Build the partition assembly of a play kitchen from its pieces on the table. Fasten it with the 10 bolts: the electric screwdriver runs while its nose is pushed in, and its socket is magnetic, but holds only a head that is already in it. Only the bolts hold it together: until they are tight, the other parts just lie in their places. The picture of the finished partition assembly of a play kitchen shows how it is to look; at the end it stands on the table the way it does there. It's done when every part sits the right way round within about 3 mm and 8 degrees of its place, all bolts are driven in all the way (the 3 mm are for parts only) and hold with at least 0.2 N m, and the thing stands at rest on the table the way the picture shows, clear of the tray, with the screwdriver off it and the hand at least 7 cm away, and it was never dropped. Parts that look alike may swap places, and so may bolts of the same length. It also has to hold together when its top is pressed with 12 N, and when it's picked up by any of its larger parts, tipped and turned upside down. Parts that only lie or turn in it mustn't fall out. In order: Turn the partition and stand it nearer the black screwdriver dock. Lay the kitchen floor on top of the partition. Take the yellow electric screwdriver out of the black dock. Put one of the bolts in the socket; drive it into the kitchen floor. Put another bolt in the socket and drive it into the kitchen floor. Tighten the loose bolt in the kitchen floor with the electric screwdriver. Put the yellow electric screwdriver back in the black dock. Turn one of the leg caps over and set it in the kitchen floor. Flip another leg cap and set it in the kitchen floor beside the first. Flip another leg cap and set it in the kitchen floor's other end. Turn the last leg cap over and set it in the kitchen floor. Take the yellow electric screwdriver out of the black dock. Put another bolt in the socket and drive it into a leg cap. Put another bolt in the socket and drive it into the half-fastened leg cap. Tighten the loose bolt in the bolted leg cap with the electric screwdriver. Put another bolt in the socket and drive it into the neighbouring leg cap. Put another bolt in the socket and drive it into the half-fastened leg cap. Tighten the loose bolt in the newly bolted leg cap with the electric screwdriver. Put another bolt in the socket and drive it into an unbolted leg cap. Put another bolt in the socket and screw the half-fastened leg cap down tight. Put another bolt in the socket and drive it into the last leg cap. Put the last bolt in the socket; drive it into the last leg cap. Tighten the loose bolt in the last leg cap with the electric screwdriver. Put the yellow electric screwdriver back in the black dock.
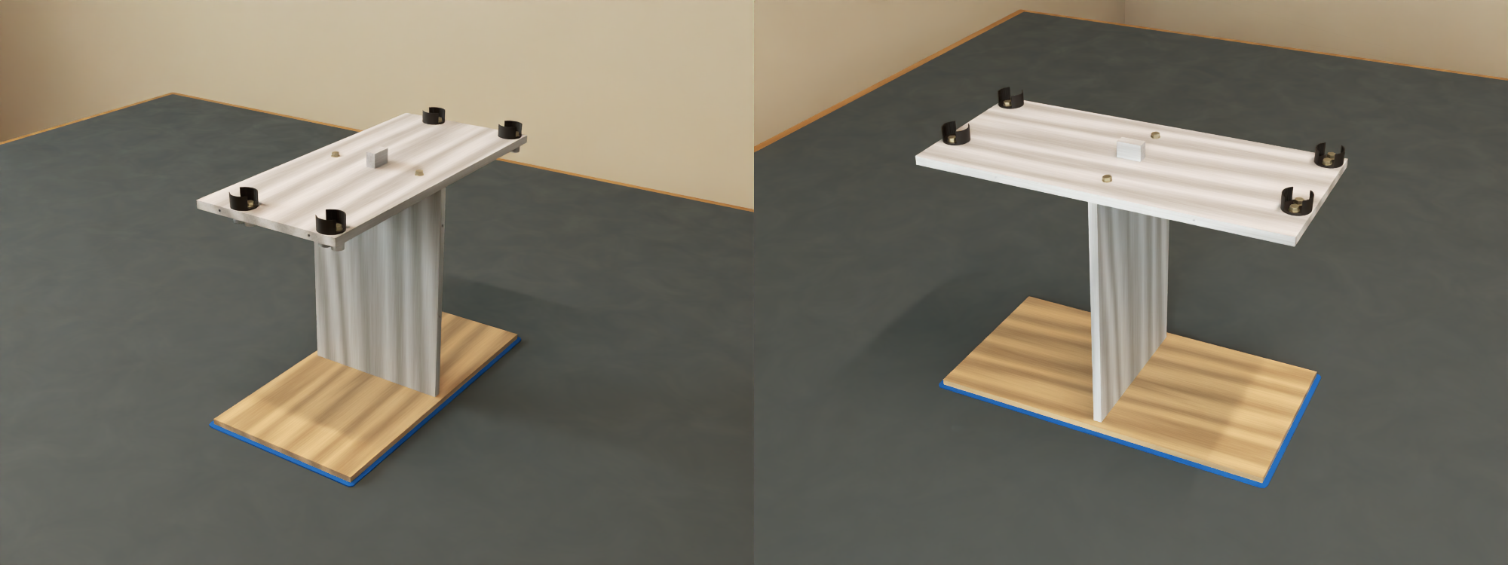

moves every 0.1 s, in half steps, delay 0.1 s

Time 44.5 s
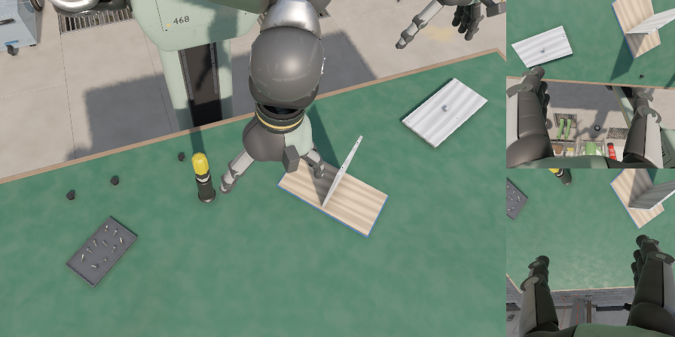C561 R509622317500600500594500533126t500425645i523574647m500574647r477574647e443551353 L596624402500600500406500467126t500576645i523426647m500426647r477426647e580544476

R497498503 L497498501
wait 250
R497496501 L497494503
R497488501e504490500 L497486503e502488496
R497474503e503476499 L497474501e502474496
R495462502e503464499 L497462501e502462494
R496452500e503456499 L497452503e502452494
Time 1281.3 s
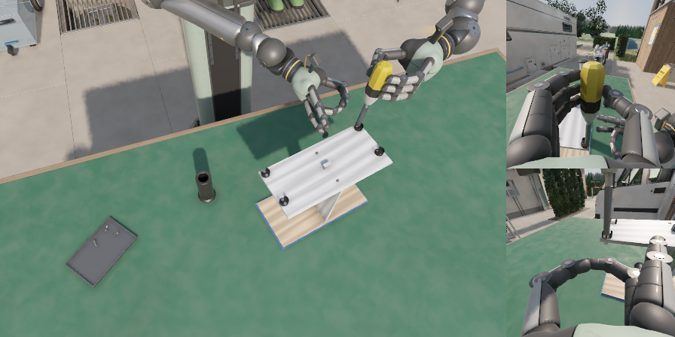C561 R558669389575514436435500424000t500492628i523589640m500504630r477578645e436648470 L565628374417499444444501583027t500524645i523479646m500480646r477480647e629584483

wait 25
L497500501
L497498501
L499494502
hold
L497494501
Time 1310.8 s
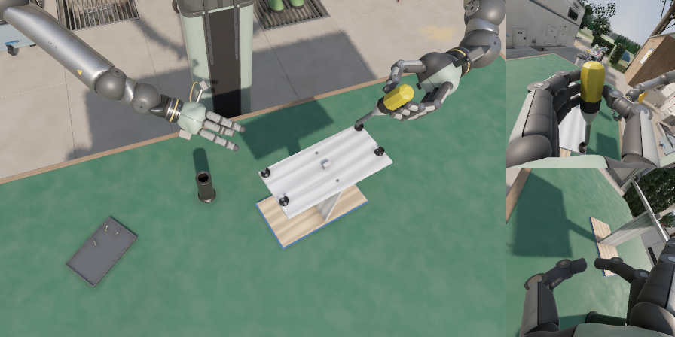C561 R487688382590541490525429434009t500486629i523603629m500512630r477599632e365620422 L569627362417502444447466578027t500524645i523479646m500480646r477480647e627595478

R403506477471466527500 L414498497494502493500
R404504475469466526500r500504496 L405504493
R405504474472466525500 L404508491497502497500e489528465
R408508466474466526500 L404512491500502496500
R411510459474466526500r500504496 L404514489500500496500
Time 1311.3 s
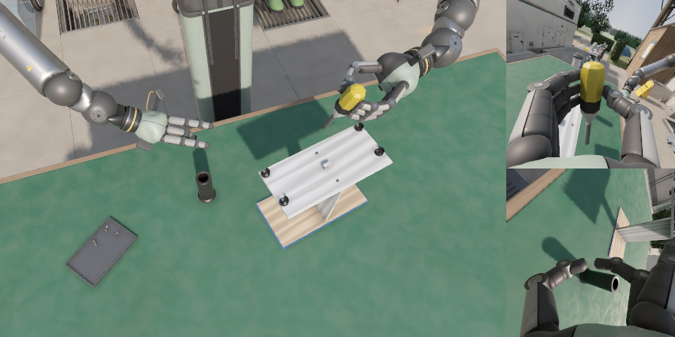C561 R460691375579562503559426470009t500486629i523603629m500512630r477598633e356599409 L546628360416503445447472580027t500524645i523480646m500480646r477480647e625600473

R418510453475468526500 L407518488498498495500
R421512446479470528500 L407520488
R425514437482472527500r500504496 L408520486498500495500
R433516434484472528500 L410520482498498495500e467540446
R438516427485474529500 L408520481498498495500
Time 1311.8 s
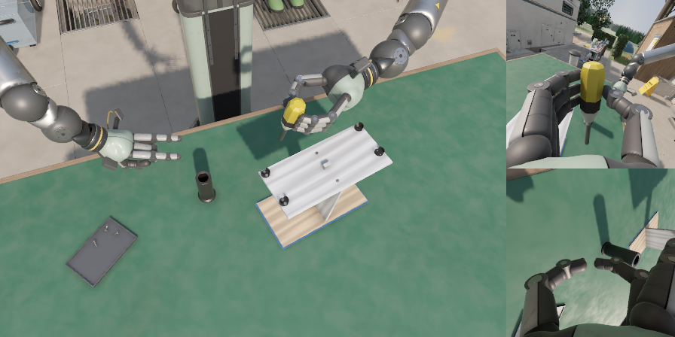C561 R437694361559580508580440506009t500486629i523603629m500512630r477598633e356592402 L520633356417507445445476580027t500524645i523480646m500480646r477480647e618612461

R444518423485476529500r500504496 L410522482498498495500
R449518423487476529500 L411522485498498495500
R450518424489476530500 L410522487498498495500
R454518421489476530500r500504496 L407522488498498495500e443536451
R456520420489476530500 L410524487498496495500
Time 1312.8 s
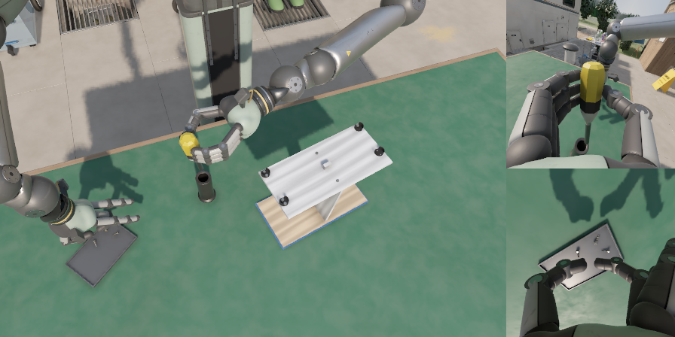C561 R408706319510599505584489553009t500486629i523603629m500512630r477597634e379606379 L471647345420513442440485579027t500524645i523480646m500480646r477480647e588632437

R495514491497496507500 L488508501501500498500
R501506498r500504497
hold
hold
Rr500504496
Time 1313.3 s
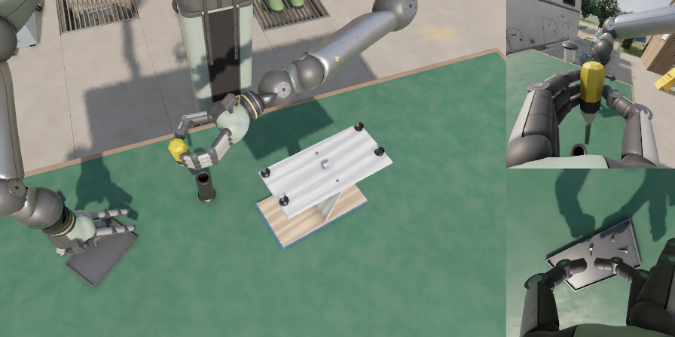C561 R406710315504600503583495556009t500486629i523603629m500512630r477599633e383608376 L467650344420514441440486579027t500524645i523480646m500480646r477480647e585633435

hold
Rr500504497
hold
hold
Rr500501499
hold
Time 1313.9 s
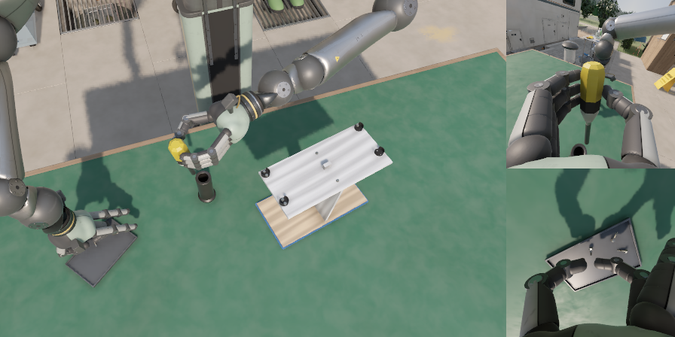C561 R406710315504600503583495556009t500486629i523603629m500512630r477602629e383608376 L467650344420514441440486579027t500524645i523480646m500480646r477480647e585633435

hold
hold
hold
hold
hold
hold
hold
hold
hold
hold
hold
hold
hold
hold
hold
Li500513496
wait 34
R501496503
R501494503
R501492503
R503492503
R502494505
hold
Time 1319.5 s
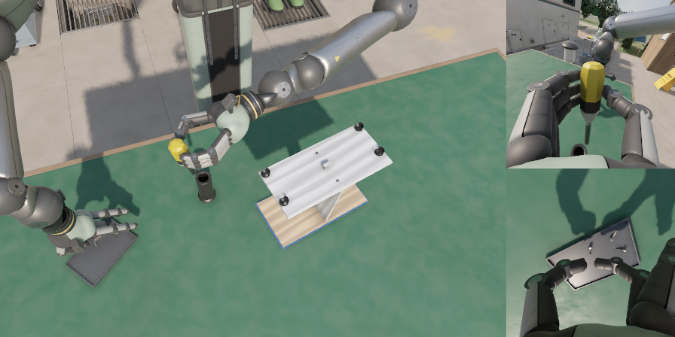C561 R406709315504600503583495556009t500486629i523603629m500512630r477602629e383607377 L467650344420514441440486579027t500524645i523480646m500480646r477480647e585633435

R501498507
R502500505
hold
hold
hold
R501498503
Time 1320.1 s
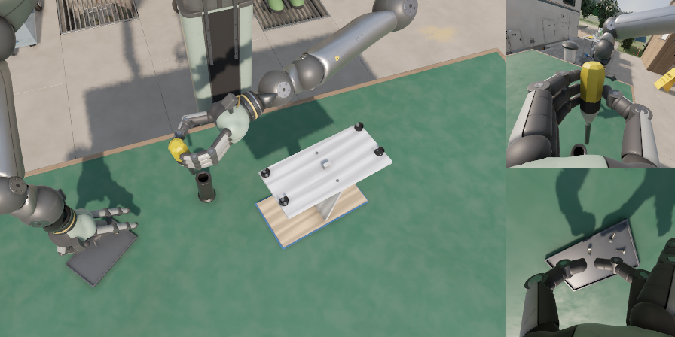C561 R406709315504600503583495556009t500486629i523603629m500512630r477602629e383607377 L467650344420514441440486579027t500524645i523480646m500480646r477480647e585633435

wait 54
R503506503
R502516505
R502520505
R501516503498502499500
R501510503
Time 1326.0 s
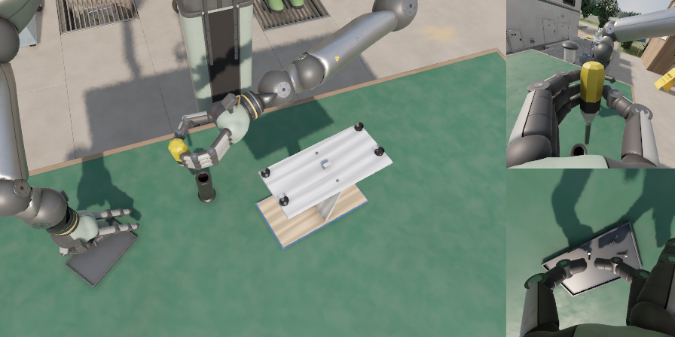C561 R407713316504600503583495556009t500486629i523603629m500512630r477602629e384609377 L467650344420514441440486579027t500524645i523480646m500480646r477480647e585633435

R501504503
hold
hold
hold
R501498503
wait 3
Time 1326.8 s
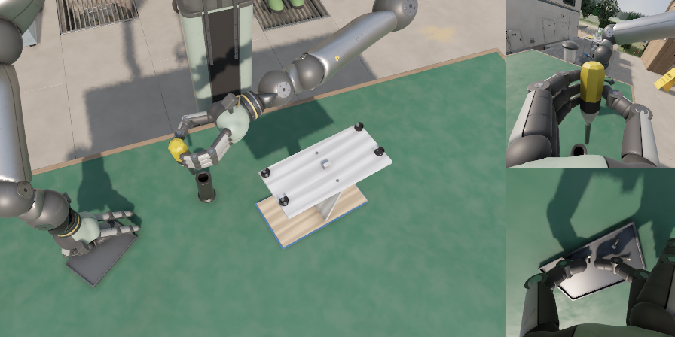C561 R407715316504600502583495555009t500486629i523603629m500512630r477602629e385610377 L467650344420514441440486579027t500524645i523480646m500480646r477480647e585633435

hold
R501500503
R501502503
R501504503
R501504503
R503506503
R503504503t500501501m500498500
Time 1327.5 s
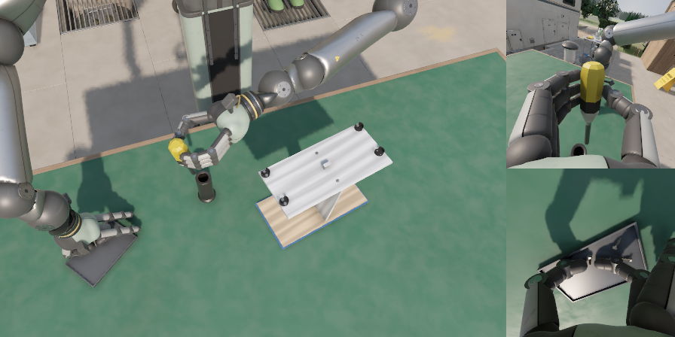C561 R406716315504600502583495555008t500486628i523603629m500512630r477602629e385610377 L467650344420514441440486579027t500524645i523480646m500480646r477480647e585633435

Rt500503501m500495500 L499498502
hold
R504504506t500503501m500495500
Rt500503501m500496500
R502504505m500496501
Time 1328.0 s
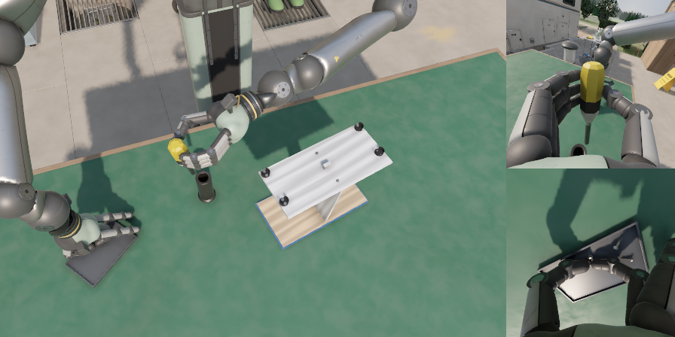C561 R407716315504600502583495555000t500490627i523603629m500507630r477602629e385610377 L467650344420514441440486579027t500524645i523480646m500480646r477480647e584633435

Rt500503502
Rt500498501m500499500
Rt500500499i500498501m500497498r500498502
Rt500502498i500495504m500494496r500494505
Ri500494505m500493496
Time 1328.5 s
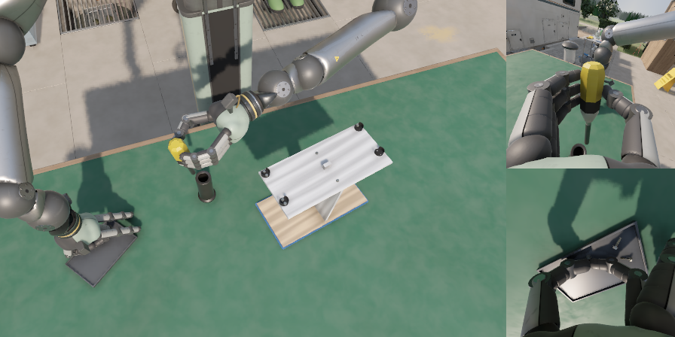C561 R407716315504600502583495555000t500491628i523602630m500506630r477602629e385610376 L467650344420514441440486579027t500524645i523480646m500480646r477480647e584633435

Rt500503499i500494505r500494505
Ri500494505r500494505
Ri500494505r500494505
Ri500493505r500493505
R500500504i500493504
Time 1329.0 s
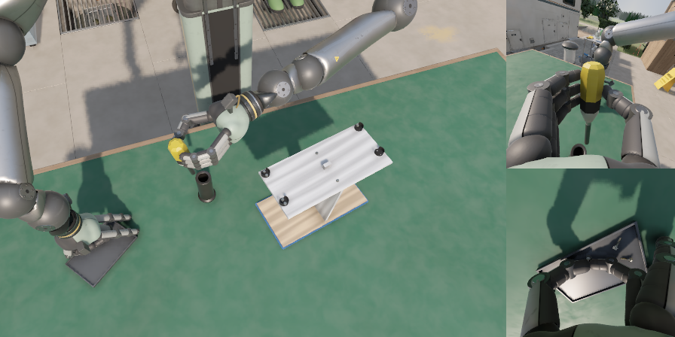C561 R407716315504600502583495555000t500491627i523594636m500506629r477595636e385610376 L467650344420514441440486579027t500524645i523480646m500480646r477480647e584633435

R500498504i500495503
R498496504i500494504
R498490504i500493504m500494497r500495503
R498482504i500493504r500495503
R499472502r500495503
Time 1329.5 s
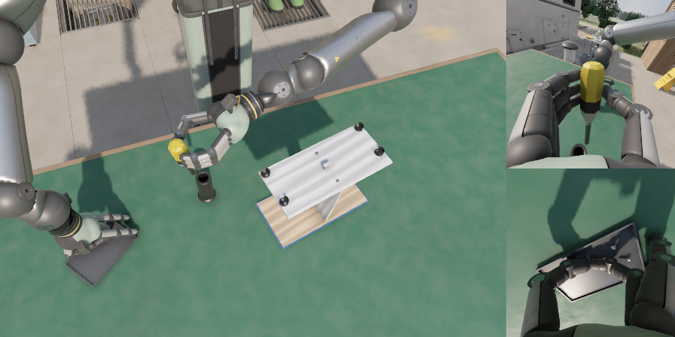C561 R407715316505600503583495555000t500490628i523587641m500505630r477591638e384610377 L467650344420514441440486579027t500524645i523480646m500480646r477480647e584633435

R501464503t500505498i500495502r500494504
R501470503i500496502m500494497r500494503
Ri500496502
Rt500504498i500496502m500493496r500498501
Rt500503498i500498501m500495497r500497501
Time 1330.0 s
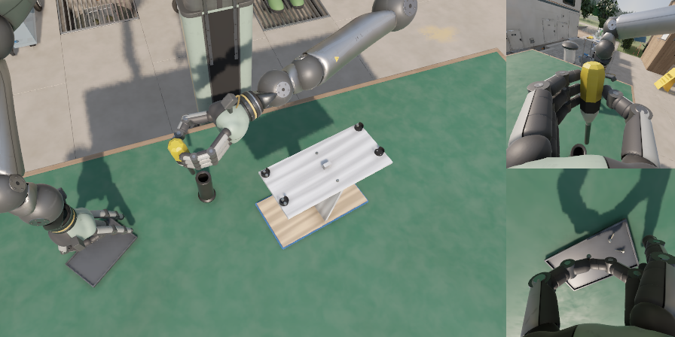C561 R407709316504600502583495555000t500491628i523580644m500505630r477583643e382607377 L467650344420514441440486579027t500524645i523480646m500480646r477480647e584633435

Rt500503499i500503498m500496498r500499500
Ri500506497r500502499
Ri500507496r500505497
Ri500506497r500506497
Rt500503498m500495497
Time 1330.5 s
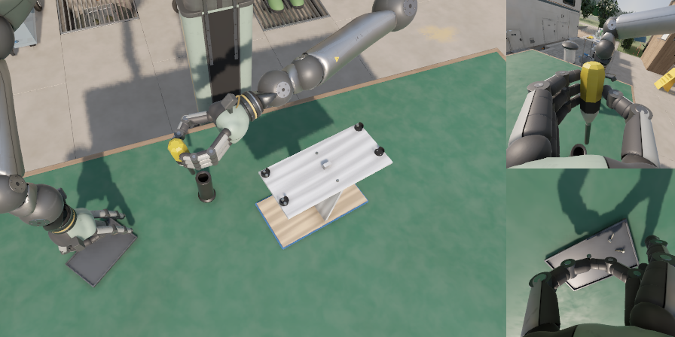C561 R407709316504600502583495555000t500492629i523584642m500505630r477585642e382607377 L467650344420514441440486579027t500524645i523480646m500480646r477480647e584633435

Ri500503498
Rr500501499
hold
Rr500501499
Ri500501500
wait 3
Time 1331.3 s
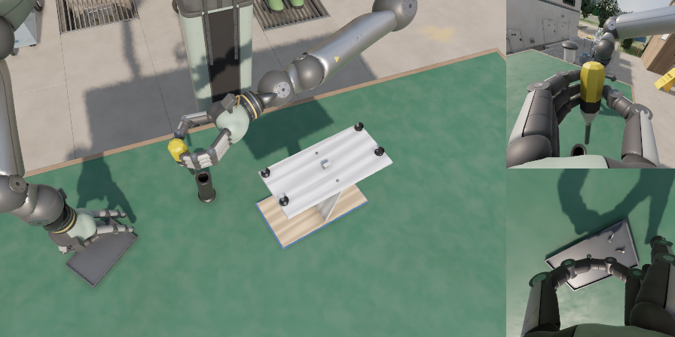C561 R407709316504600503583495555000t500492628i523589639m500505630r477588639e382607377 L467650344420514441440486579027t500524645i523480646m500480646r477480647e584633435

hold
Rm500496498
hold
hold
hold
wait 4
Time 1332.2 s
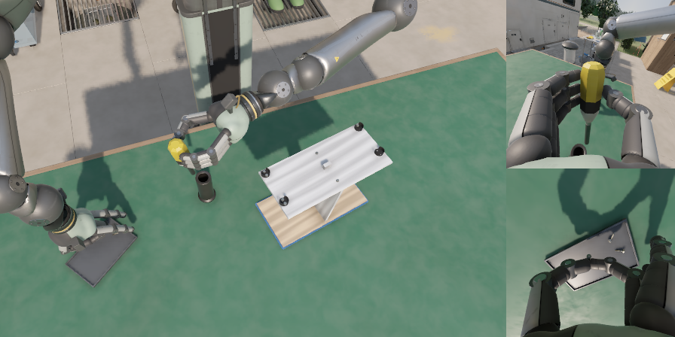C561 R407709316504600502583495555000t500492628i523589640m500504630r477588639e382607377 L467650344420514441440486579027t500524645i523480646m500480646r477480647e584633435

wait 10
R506496507501504498500m500495498
R513496510503510493500
R521494518506520485500
R530494526511530479500m500495497
R538492532516540472500
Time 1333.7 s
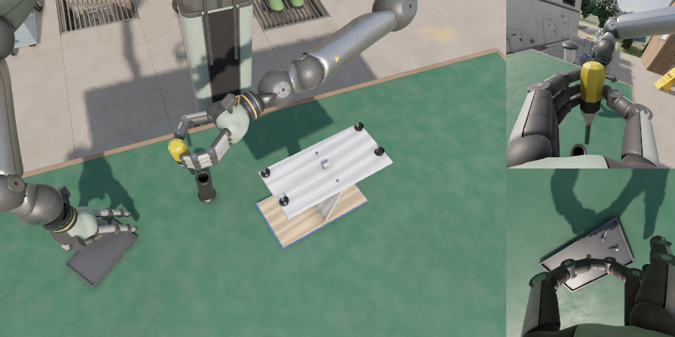C561 R409709317510599505587489548000t500492629i523589640m500504631r477588639e382608378 L467650344420514441440486579027t500524645i523480646m500480646r477480647e584633435

R544492534521546468500
R547490538523548467500
R549488537525548467500e490504513
R549488537527546468500e487498510
R548488536530544467500
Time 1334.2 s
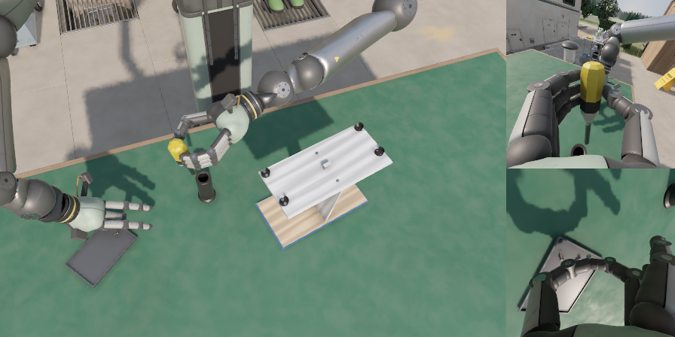C561 R423706327545589513589455498000t500492629i523589640m500504631r477588639e378610383 L467650344420514441440486579027t500524645i523480646m500480646r477480647e584633435

R547488538533544469500
R547486538535542470500
R548486536536540468500
R546486535536540468500
R545486533538538468500e501522522
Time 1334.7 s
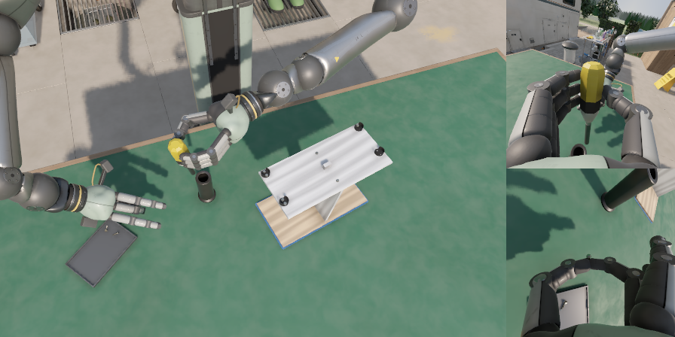C561 R436703336574566514562441448000t500492629i523589640m500504631r477588639e377618391 L467650344420514441440486579027t500524645i523480646m500480646r477480647e585633435

R545486533540534467500
R543486532541534466500i500499500r500499501
R542486534541534466500t500504498i500498501m500494496r500497502
R541484531541530466500i500497502m500493496r500495503
R541482531544530465500t500505497i500494503m500492495r500494503
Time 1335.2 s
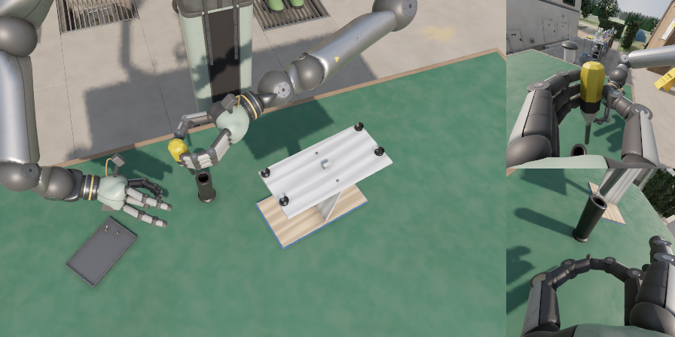C561 R447700343592539507526453416000t500492629i523588640m500504631r477588640e379624398 L467650344420514441440486579027t500524645i523480646m500480646r477480647e584633435

R541482531544528465500r500494503e514536543
R538484532542526464500i500495502r500495503
R536486527537522466500i500496502r500496502
R537490520530518472500i500496502
R536492513521512481500r500498501
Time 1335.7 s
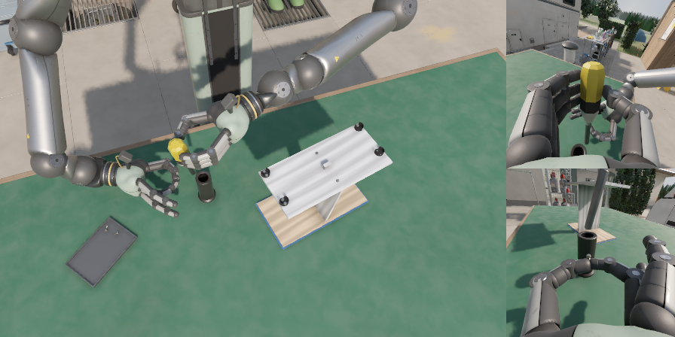C561 R458695351599507492493488401000t500492629i523581643m500504631r477580644e384635410 L467650344420514441440486579027t500524645i523480646m500480646r477480647e584633435

R531494509511506490500
R523496503505504493500
R516496503r500499500
R508496501
R504498502
